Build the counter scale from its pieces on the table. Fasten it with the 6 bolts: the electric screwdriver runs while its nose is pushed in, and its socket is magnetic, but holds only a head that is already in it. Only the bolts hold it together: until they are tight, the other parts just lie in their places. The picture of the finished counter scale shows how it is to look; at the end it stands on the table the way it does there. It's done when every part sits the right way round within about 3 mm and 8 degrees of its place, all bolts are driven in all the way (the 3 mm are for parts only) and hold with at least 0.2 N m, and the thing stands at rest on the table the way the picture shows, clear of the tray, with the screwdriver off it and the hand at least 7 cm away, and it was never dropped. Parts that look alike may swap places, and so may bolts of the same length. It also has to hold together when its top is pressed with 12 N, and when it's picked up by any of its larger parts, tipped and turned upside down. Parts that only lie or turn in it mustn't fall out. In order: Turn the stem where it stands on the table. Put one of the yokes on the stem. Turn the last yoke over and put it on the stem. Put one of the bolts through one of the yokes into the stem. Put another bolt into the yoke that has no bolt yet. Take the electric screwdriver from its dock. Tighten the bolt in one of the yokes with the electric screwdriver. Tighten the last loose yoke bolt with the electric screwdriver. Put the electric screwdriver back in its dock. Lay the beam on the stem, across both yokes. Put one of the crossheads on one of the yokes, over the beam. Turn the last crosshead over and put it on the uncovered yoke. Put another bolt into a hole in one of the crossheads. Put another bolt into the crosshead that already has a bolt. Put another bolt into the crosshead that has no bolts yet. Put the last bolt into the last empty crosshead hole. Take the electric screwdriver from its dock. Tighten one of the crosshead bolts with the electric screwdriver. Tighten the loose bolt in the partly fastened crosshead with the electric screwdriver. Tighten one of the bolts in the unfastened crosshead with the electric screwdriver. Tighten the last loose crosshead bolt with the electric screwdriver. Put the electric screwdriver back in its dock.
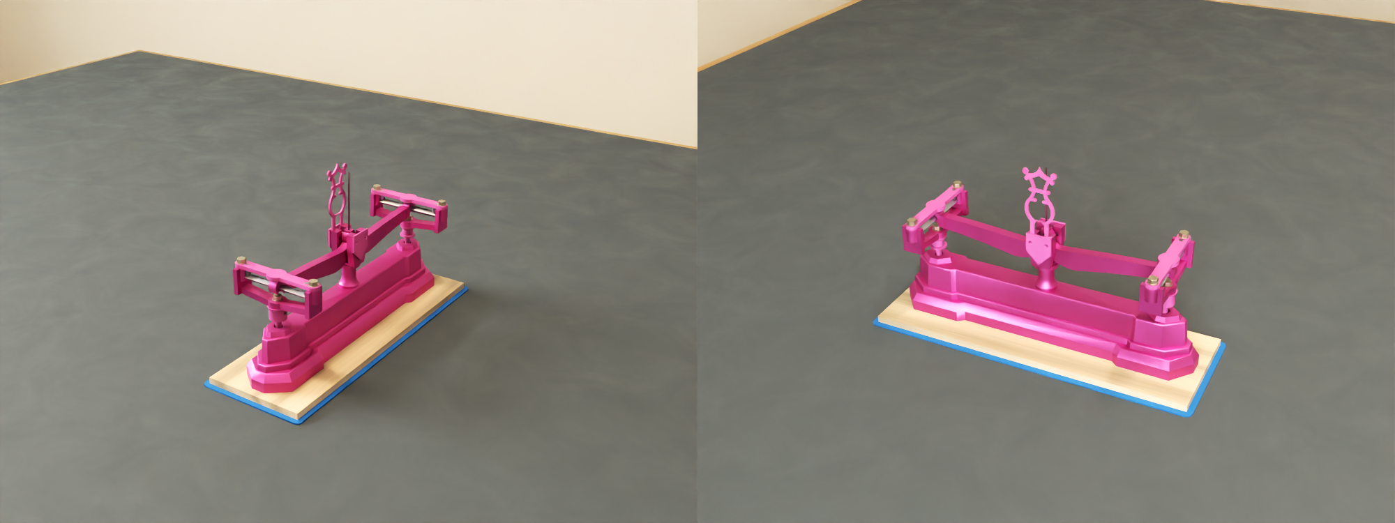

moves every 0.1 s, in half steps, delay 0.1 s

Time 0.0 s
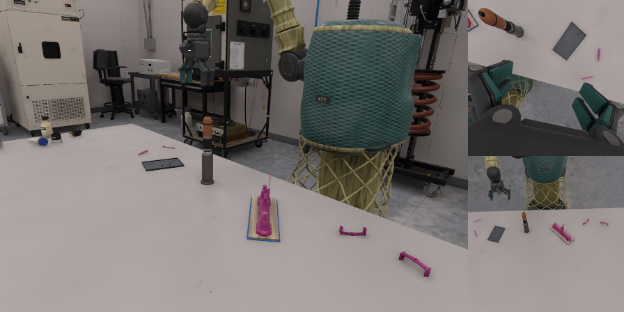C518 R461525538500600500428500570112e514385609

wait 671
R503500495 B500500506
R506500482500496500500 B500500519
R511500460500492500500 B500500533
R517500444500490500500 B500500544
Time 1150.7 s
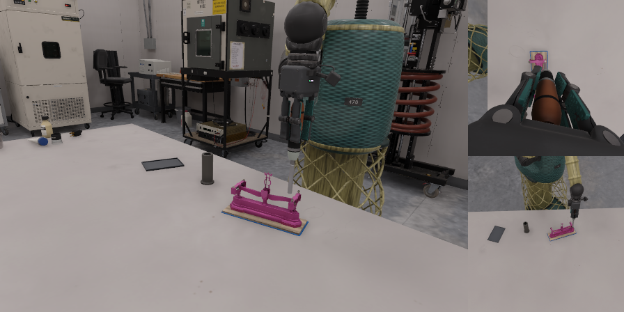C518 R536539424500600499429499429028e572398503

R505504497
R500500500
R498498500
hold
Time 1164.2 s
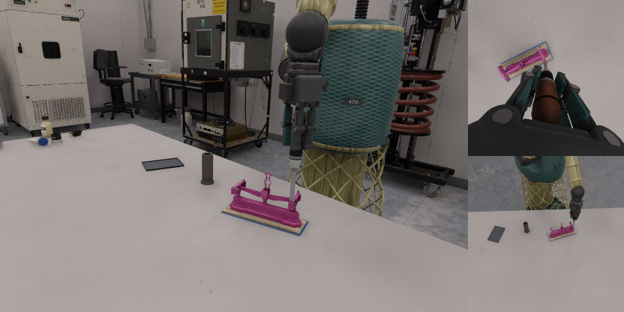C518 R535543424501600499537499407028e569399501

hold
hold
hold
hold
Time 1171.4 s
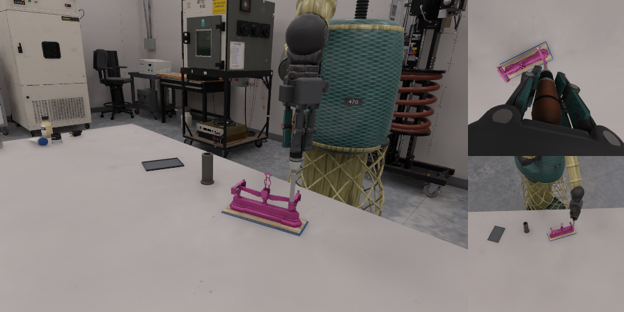C518 R536544424501600499537499407028e569400500

hold
R500506500
hold
hold
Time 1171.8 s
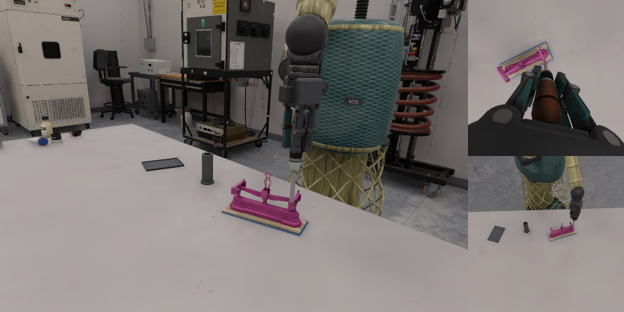C518 R536545424501600499537499407028e569400500

hold
hold
hold
hold
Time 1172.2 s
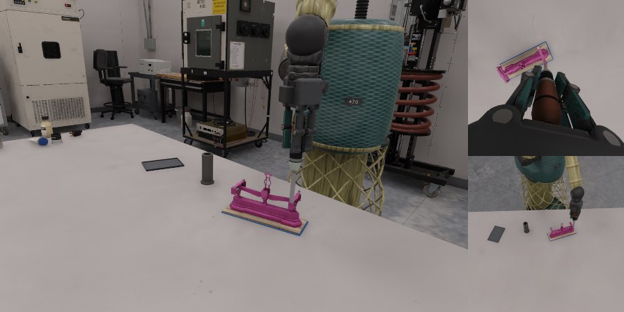C518 R536545424501600499538499408028e569400500

hold
hold
hold
R500506500
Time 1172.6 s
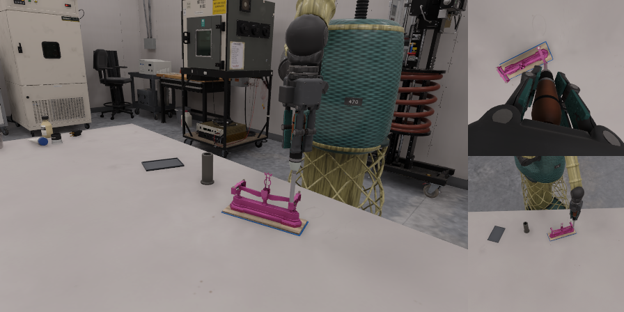C518 R536545424501600499537499407028e569400500

hold
hold
hold
hold
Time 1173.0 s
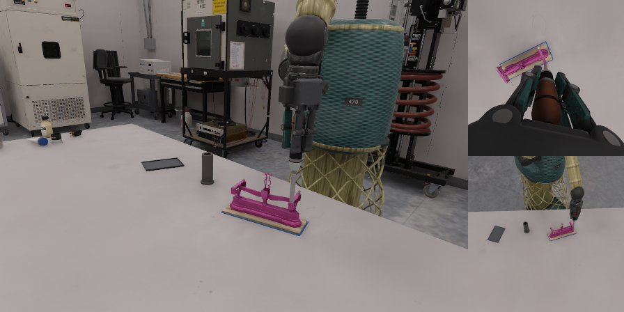C518 R536545424501600499537499407028e569400500

hold
hold
hold
hold
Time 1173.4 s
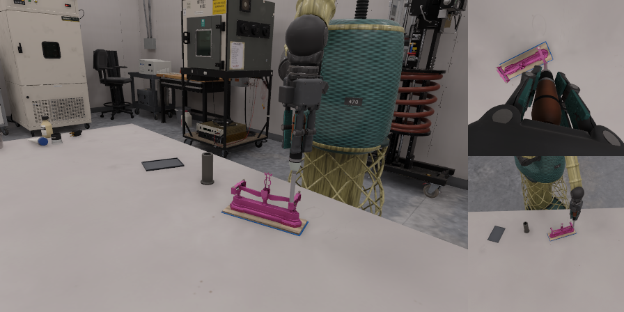C518 R536545424501600499537499407028e569400500

hold
hold
hold
hold
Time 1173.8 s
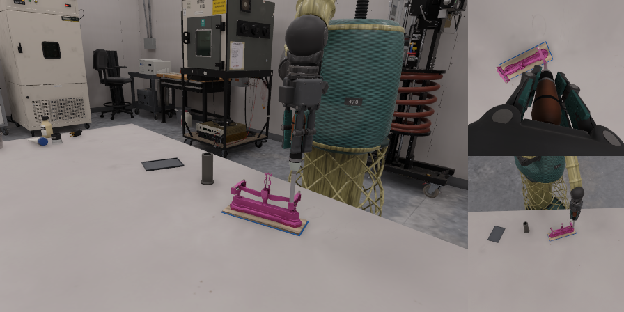C518 R536545424501600499537499407028e569400500

hold
hold
hold
hold
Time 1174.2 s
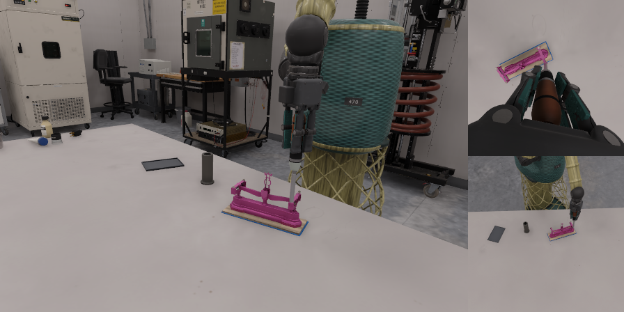C518 R536545424501600499537499407028e569400500

hold
hold
hold
hold
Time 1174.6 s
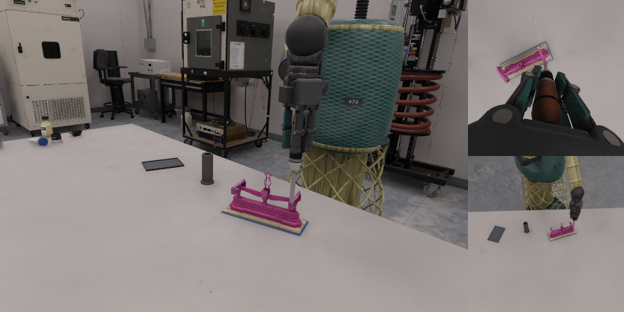C518 R536545424501600499537499407028e569400500

hold
hold
hold
hold
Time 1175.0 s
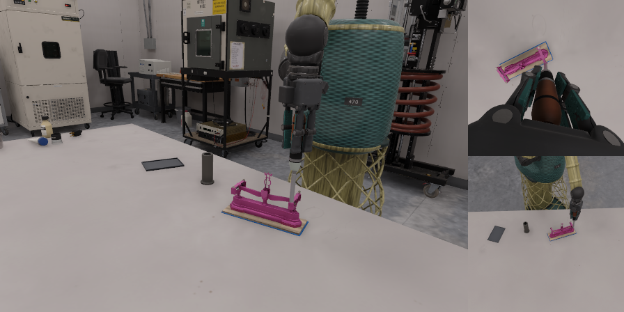C518 R536545424501600499537499407028e569400500

hold
hold
hold
hold
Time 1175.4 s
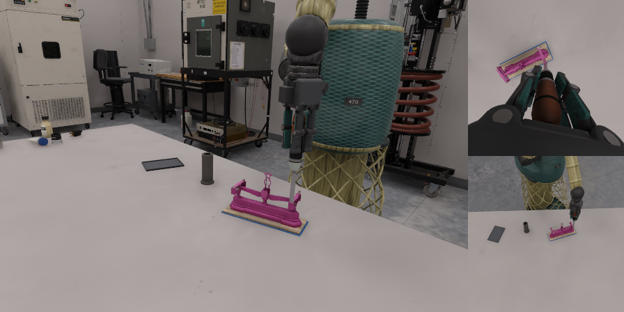C518 R536545424501600499537499407028e569400500

hold
hold
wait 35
R500502500
R500498500
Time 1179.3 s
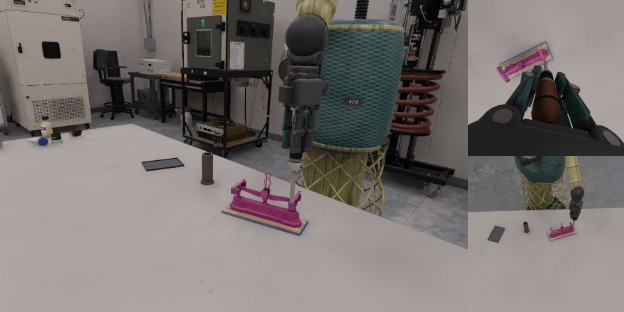C518 R536545424501600499537499407028e569400500

R500494500
R500490500
R500482500
R504474507
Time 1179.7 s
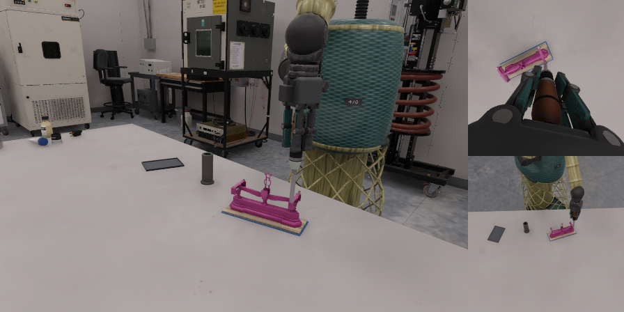C518 R535544424501600499537499407028e570399501

R512474522498500499500
R521478536
R529484550
R532492554e520480538
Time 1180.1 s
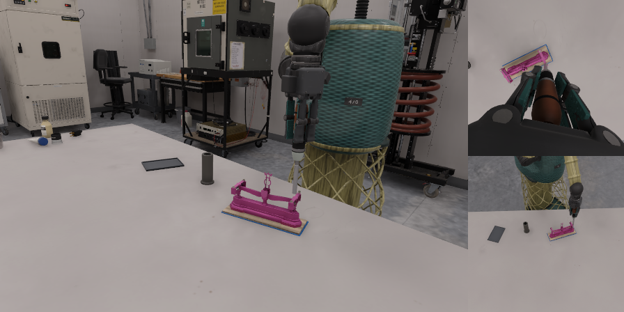C518 R539539430501600498537497407028e573394509

R528500545502500501500
R516504529
R507506513502500501500
R503504503
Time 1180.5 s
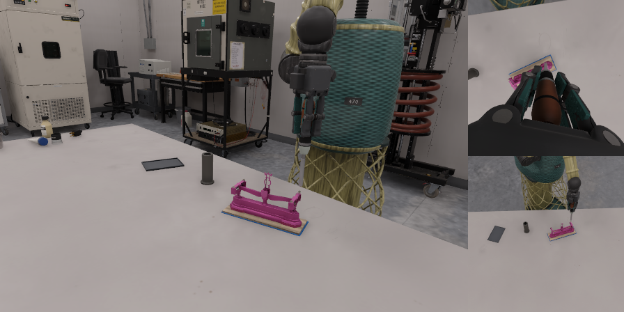C518 R543539438500600498537498407028e577393513

R502502501
R502500500
hold
R500498500
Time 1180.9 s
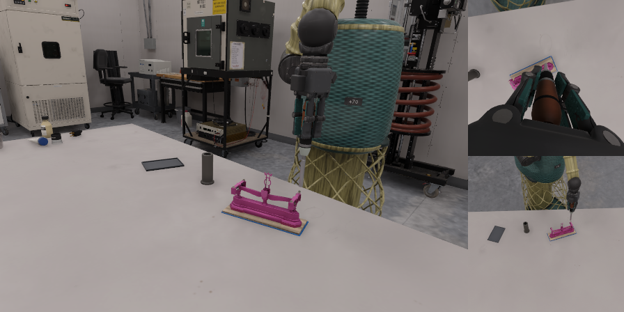C518 R544540439500600499537499407028e577393512

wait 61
R500500498
R497504497
R497506497
R499506494
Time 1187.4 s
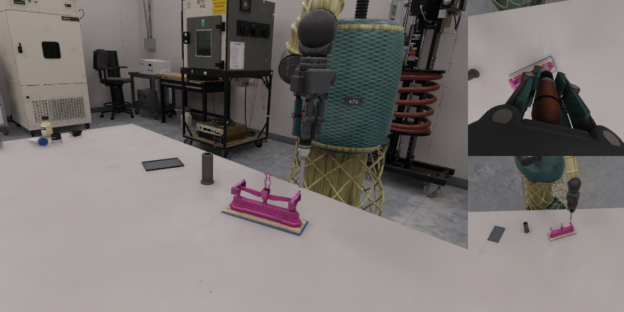C518 R543541438500600499537499407028e577394511

R499506496
Re491502496
R500502502
hold
